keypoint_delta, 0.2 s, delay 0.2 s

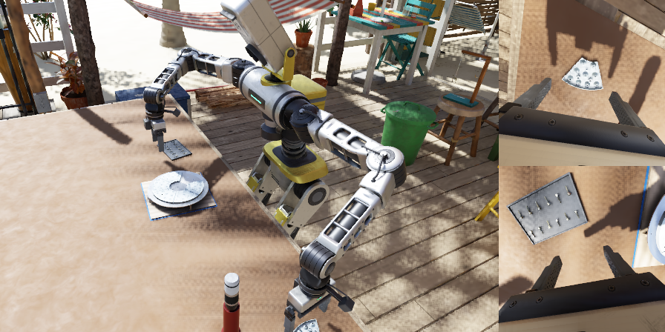R -341 790 1328, -1 100 0, 46 1 -89, 78. L 172 825 566, 0 100 0, -79 0 -61, 108. Base. Camera 873, 2 55 83, 100 -4 0

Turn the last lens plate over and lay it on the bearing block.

R500500500500500500500500500 L498529498499500501500501500 B500500500
